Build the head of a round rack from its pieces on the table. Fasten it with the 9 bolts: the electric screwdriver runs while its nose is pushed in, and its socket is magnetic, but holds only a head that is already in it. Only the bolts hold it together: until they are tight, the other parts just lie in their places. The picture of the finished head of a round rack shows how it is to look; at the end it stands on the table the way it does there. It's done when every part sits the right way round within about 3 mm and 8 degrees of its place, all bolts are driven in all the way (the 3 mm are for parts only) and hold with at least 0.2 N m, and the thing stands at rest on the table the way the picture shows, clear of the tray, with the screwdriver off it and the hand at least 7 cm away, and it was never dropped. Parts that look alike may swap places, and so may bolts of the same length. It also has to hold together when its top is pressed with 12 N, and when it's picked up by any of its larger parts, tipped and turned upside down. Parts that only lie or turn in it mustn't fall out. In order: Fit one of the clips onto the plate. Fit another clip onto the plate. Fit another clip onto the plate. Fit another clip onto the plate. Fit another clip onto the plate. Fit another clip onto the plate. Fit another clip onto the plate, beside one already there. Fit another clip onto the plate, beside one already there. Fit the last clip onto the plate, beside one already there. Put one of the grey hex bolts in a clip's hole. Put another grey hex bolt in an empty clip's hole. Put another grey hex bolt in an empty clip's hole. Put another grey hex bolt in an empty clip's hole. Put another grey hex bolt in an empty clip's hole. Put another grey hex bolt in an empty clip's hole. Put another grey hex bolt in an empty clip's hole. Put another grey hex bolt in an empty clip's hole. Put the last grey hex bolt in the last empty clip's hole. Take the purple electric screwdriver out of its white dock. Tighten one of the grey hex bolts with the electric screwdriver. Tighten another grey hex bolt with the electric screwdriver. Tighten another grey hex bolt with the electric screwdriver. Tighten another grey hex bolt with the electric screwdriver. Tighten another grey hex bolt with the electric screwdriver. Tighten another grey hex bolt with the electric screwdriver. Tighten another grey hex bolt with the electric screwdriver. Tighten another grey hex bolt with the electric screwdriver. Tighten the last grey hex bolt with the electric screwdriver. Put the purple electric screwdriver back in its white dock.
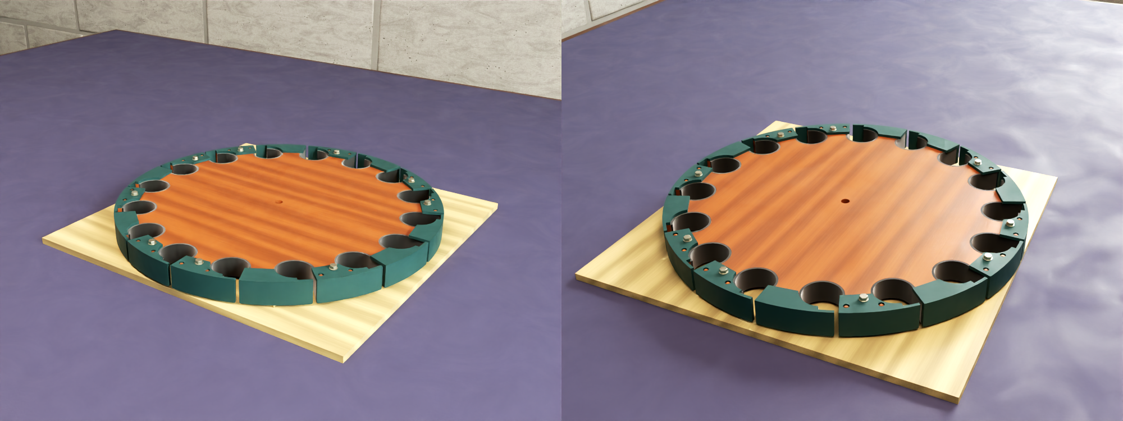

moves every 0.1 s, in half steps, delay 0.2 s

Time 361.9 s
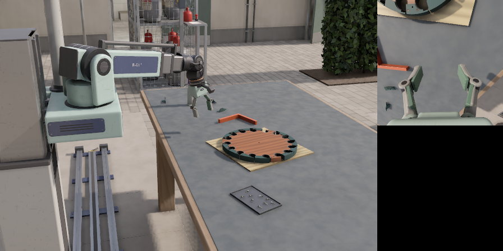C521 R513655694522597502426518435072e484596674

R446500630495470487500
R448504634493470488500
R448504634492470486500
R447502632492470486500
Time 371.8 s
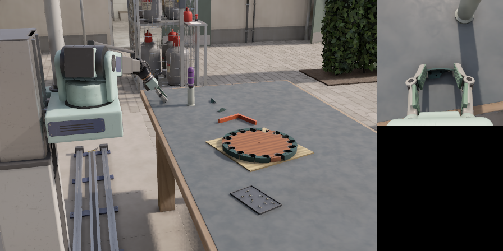C521 R466673803559581505508500400056e430621776

R564456405449464503500
R569468396444458506500
R572474390444458506500
R573480387445458507500
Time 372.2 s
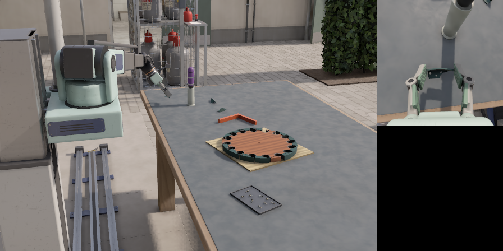C521 R474665790558581496525478406056e439613767

R578482389446458509500
R583484393445458512500
R591484395446460514500
R596488401447460515500
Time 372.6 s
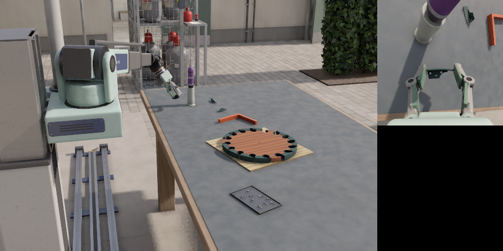C521 R486662772556581485548453426056e450610755

R602492403447460515500
R607496407448460517500
R609496408448462517500
R611494416449462519500
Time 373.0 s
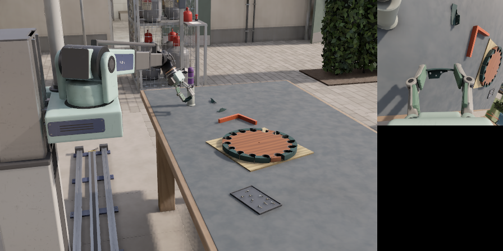C521 R502660755554580473566440456056e466610746

R612494422448462522500
R616496429449462523500
R623500433450462525500
R628504439449462528500
